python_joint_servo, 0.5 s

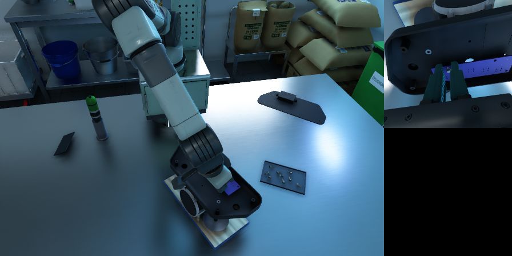R joints 23 56 36 94 -15 46 -101, 494 56 903, -15 32 -94, -91 -41 0, 13. Camera 883 -114 1517, -70 16 -69, 20 98 2
arm.servo_j([0.393, 0.975, 0.633, 1.635, -0.256, 0.799, -1.760])
arm.gripper.move(0.013)

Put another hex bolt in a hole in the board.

arm.servo_j([-0.164, 0.744, 0.332, 1.821, -0.561, 0.675, -1.207])
